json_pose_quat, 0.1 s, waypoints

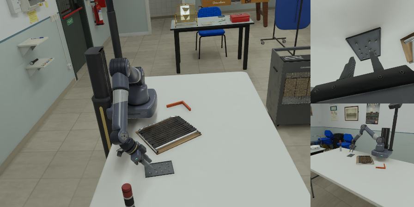R 182 -512 61, 54 10 -84, -18 98 0, 41. Base. Camera 399 -1564 986, -13 87 -48, 99 9 -10
{"arm": {"position": [0.182, -0.512, 0.061], "rotation": [0.284, -0.088, 0.955, 0.028], "gripper": 0.041}, "base": [0.000, 0.000, 0.000]}

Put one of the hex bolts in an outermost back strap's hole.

{"arm": {"position": [0.175, -0.520, 0.035], "rotation": [0.380, -0.083, 0.921, 0.034], "gripper": 0.011}, "base": [0.000, 0.001, 0.000]}
